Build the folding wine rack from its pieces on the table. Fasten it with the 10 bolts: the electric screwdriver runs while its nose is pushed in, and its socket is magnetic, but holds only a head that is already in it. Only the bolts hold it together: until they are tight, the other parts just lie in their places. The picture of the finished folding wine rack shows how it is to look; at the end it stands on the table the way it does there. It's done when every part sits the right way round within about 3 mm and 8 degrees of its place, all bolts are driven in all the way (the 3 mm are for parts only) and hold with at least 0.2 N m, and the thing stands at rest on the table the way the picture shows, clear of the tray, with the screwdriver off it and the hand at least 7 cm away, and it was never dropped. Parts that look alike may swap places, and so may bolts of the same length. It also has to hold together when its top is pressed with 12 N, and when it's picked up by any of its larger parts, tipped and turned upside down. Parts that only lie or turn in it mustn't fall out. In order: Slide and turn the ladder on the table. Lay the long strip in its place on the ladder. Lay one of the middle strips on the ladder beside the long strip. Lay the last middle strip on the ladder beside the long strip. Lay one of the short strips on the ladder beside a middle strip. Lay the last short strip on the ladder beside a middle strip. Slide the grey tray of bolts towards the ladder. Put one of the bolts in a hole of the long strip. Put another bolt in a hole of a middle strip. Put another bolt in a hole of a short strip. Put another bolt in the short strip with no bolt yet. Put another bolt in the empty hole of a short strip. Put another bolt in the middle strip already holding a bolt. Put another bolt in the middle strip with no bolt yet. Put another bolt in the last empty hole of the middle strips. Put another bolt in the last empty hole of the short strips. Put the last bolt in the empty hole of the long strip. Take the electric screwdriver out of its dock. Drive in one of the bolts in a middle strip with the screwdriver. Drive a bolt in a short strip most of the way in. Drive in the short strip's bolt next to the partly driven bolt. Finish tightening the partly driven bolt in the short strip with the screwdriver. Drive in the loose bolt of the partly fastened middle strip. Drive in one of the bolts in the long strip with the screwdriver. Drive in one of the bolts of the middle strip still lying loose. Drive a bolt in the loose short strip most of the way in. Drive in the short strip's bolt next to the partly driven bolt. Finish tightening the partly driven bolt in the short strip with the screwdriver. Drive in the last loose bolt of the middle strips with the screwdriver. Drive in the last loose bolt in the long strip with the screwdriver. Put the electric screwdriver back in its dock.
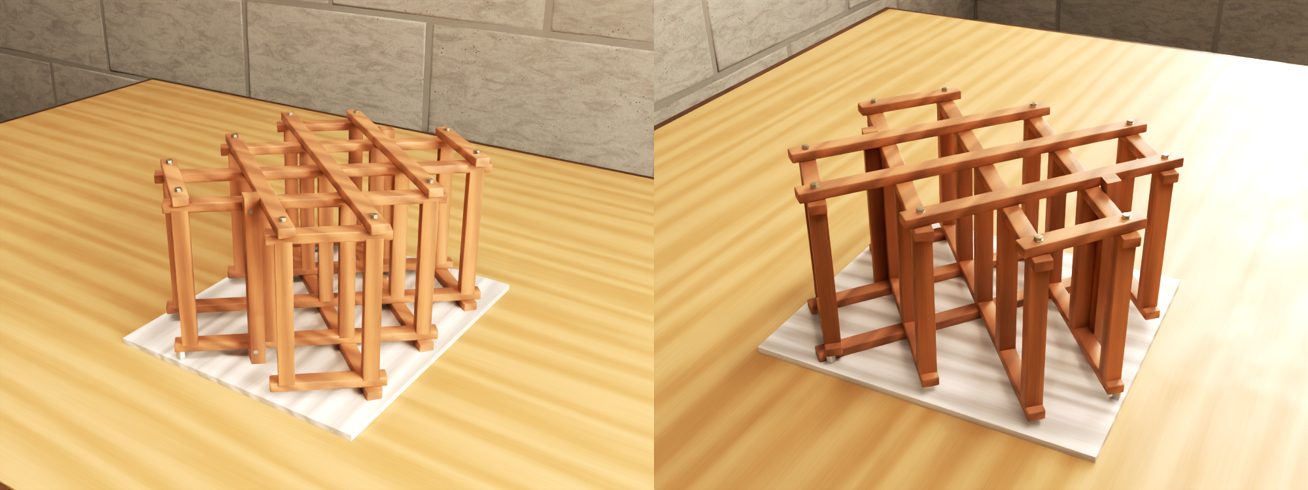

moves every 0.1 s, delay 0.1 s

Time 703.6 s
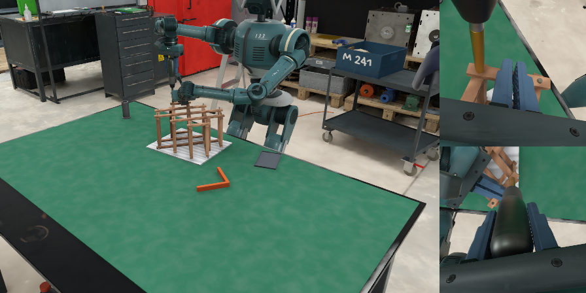C527 R442628697500600500407500537034e424589769 L449664702476552582596501528004e537641652

hold
hold
hold
hold
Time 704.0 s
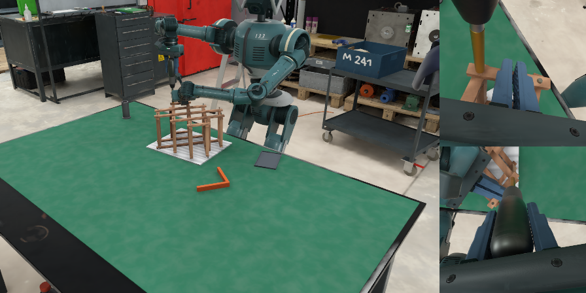C527 R442628697499600499407500537034e424589769 L449664702476552582596501528004e537641652

R499504500
hold
hold
hold
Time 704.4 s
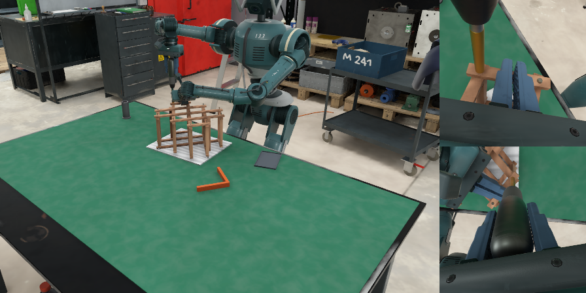C527 R442628697500600499407500536034e424589769 L449664702476552582596501528004e537641652

hold
R499504500
hold
hold
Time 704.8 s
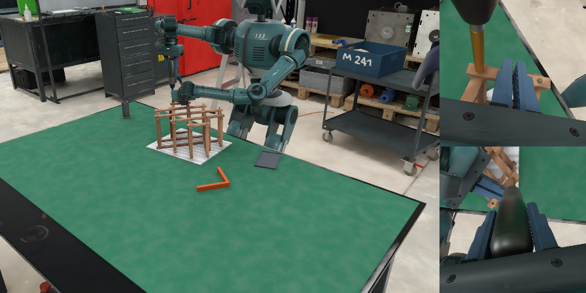C527 R442628697500600499407500537034e424589769 L449664702476552582596501528004e537641652

hold
hold
R499505499
hold
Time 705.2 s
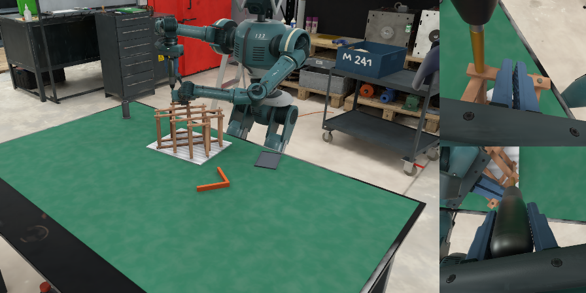C527 R442629697500600499407500537034e424589769 L449664702476552582596501528004e537641652

hold
R500504500
hold
hold
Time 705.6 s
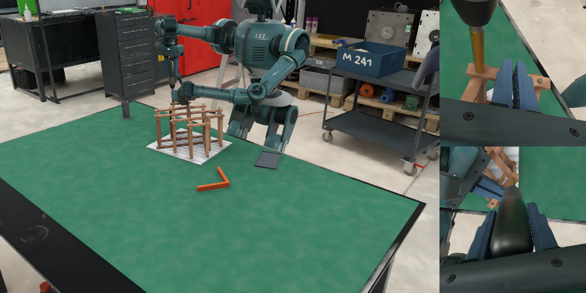C527 R442629697500600499407500537034e424589769 L449664702476552582596501528004e537641652

hold
hold
hold
hold
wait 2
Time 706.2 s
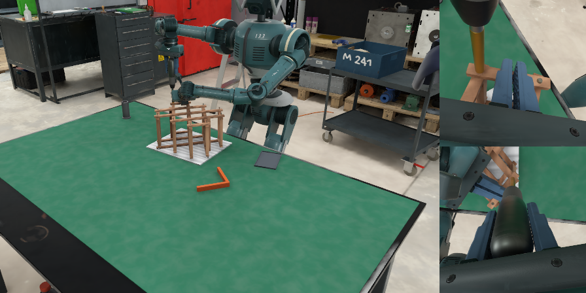C527 R442629697500600499407500537034e424589769 L449664702476552582596501528004e537641652

hold
hold
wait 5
R499503500
R499500500
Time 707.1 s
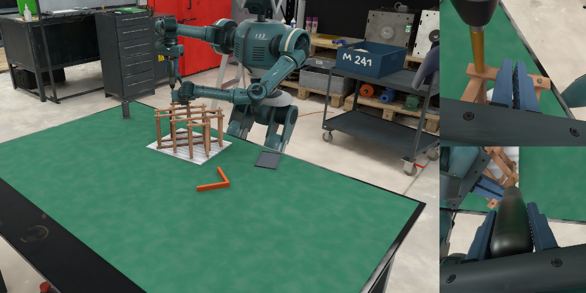C527 R442629697500600499407500537034e424589769 L449664702476552582596501528004e537641652

R499498500
R499496500
R500489500
R500481500
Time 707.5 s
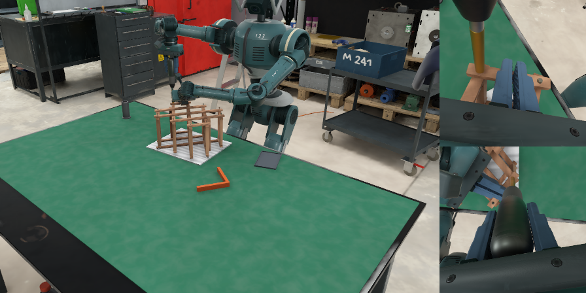C527 R442628697500600499407500537034e424589769 L449664702476552582596501528004e537641652

R500485500
hold
hold
hold
